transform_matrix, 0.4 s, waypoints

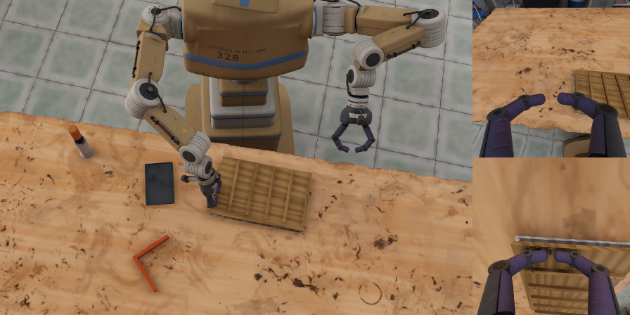R 511 -114 25, 11 22 -97, -97 24 -5, 8, tips 0 -13 131, 0 12 131. L 458 298 232, 74 -6 -67, -9 -100 0, 17, tips 0 17 130, 0 -16 130. Base. Camera 1052 -116 1742, -37 4 -93, 5 100 2
right matrix: -0.225 -0.968 0.106 0.511 -0.943 0.244 0.224 -0.114 -0.243 -0.050 -0.969 0.025; gripper: 0.008; thumb: 0.000 -0.013 0.131; index: 0.000 0.012 0.131
left matrix: 0.665 -0.088 0.742 0.458 -0.061 -0.996 -0.064 0.298 0.745 -0.003 -0.668 0.232; gripper: 0.017; thumb: 0.000 0.017 0.130; index: 0.000 -0.016 0.130
base: 0.000 0.000 0.000

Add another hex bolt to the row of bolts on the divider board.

right matrix: -0.233 -0.966 0.109 0.511 -0.941 0.252 0.225 -0.114 -0.245 -0.050 -0.968 0.047; gripper: 0.009; thumb: 0.000 -0.013 0.130
left matrix: 0.665 -0.088 0.742 0.458 -0.061 -0.996 -0.064 0.298 0.745 -0.003 -0.668 0.233
